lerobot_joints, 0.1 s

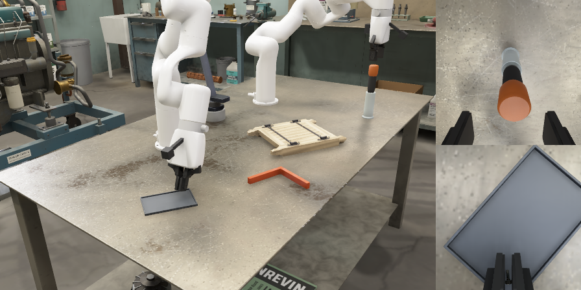R joints 49 19 -81 159 -6 4 61, 356 -584 47, 6 -40 -91, -99 -13 0, 6. L joints 106 -58 -75 100 -56 97 -149, 556 384 271, 0 0 -100, -2 -100 0, 62. Camera 1088 -1303 596, -58 71 -39, 78 62 -3
{"right_j1.pos": 49.5, "right_j2.pos": 19.0, "right_j3.pos": -80.7, "right_j4.pos": 158.5, "right_j5.pos": -6.3, "right_j6.pos": 3.7, "right_j7.pos": 60.8, "right_grip.pos": 7, "left_j1.pos": 105.6, "left_j2.pos": -58.2, "left_j3.pos": -75.2, "left_j4.pos": 100.4, "left_j5.pos": -55.7, "left_j6.pos": 96.8, "left_j7.pos": -148.7, "left_grip.pos": 70}

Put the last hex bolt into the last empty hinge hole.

{"right_j1.pos": 50.2, "right_j2.pos": 23.5, "right_j3.pos": -78.1, "right_j4.pos": 154.5, "right_j5.pos": 0.6, "right_j6.pos": 12.2, "right_j7.pos": 70.7, "right_grip.pos": 0, "left_j1.pos": 105.5, "left_j2.pos": -58.2, "left_j3.pos": -75.2, "left_j4.pos": 100.4, "left_j5.pos": -55.7, "left_j6.pos": 96.8, "left_j7.pos": -148.7, "left_grip.pos": 70}
